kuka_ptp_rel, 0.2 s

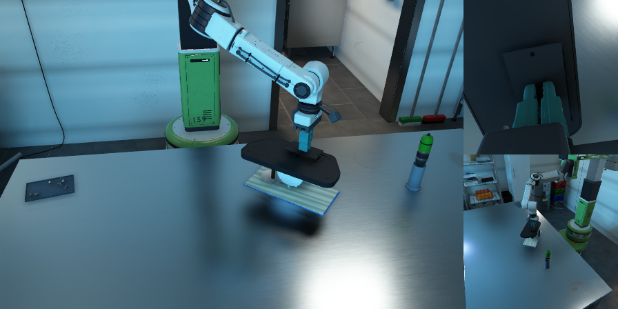R joints 6 92 -118 66 -76 65 7, 847 259 166, 0 0 -100, -76 66 0, 7. Torso joints 487. Base. Camera 1888 -111 844, -83 12 -55, 14 99 0

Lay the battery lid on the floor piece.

PTP_REL {A1 -0.43, A2 -1.13, A3 0.62, A4 -2.21, A5 1.29, A6 0.80, A7 -2.04}
GRIP(7.1)
